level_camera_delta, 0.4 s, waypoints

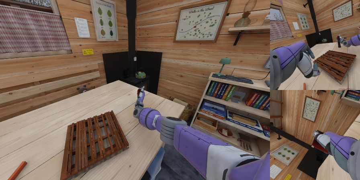R 2 355 673, -59 -31 75, 80 -10 59, 0, tips 55 100 78, 23 60 91, 5 56 89, -12 54 87. L -411 298 106, 36 83 42, 5 43 -90, 11, tips 17 -28 106, 18 -66 107, 7 -44 74, -10 -40 65. Base. Head -28 28. Camera 531, 0 47 88, 100 0 0

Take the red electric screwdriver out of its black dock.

R501501504498500500500t509497501i499497496m500496492r500497495 L500500500500500500501t500500500m500500500r500500499 B500500500 E501500
